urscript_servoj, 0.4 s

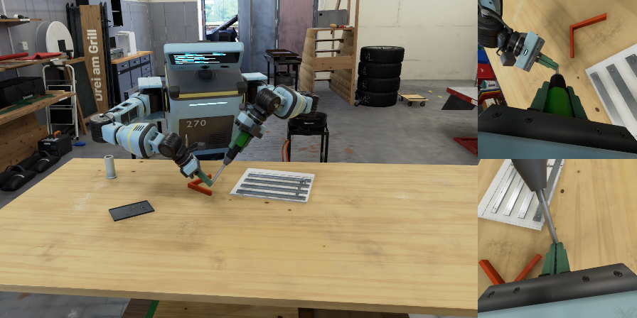R joints 113 40 -90 97 -75 51 -37, 549 -74 84, 6 64 -77, 100 -9 0, 1. L joints 120 29 -75 86 109 -76 71, 558 34 219, -6 -57 -82, -27 80 -54, 33. Torso joints 346. Base. Camera 1881 -287 681, -91 23 -35, 25 97 -2
servoj([1.9647, 0.7067, -1.5780, 1.6902, -1.3018, 0.8885, -0.6482]) # right
rq_move(252) # right
servoj([2.0892, 0.4997, -1.3131, 1.4986, 1.9060, -1.3289, 1.2448]) # left
rq_move(179) # left
set_torso([0.346])
set_base([0.000, 0.000, 0.0000])

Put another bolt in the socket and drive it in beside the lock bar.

servoj([1.9645, 0.7079, -1.5777, 1.6911, -1.3017, 0.8887, -0.6485]) # right
rq_move(255) # right
servoj([2.0958, 0.5045, -1.3152, 1.4989, 1.9160, -1.3283, 1.3474]) # left
rq_move(255) # left
set_base([0.000, 0.000, -0.0002])
